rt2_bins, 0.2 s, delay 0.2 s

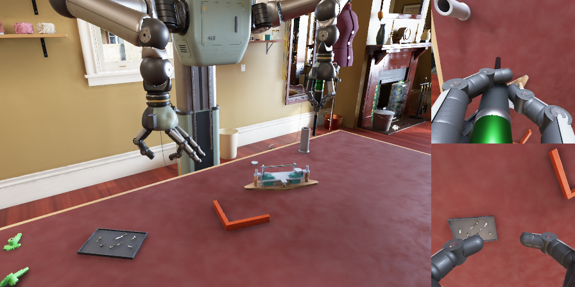R 460 -424 958, 3 -4 -100, 68 74 -1, 40, tips 0 -31 129, 23 103 129, 0 26 131, -23 103 129. L 460 212 1028, 0 0 -100, 100 0 0, 23, tips 0 12 144, 23 1 140, 0 -28 148, -23 1 140. Base. Camera 1121 -671 1256, -79 50 -35, 54 84 -2

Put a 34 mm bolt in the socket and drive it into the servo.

0 129 106 103 127 125 111 209 128 131 128 128 128 128 128 127 128 128 128 128 128 128 128 128 128 128 239 128 128 128 128 128 128 128 128 128 128 128 128 128 128 128
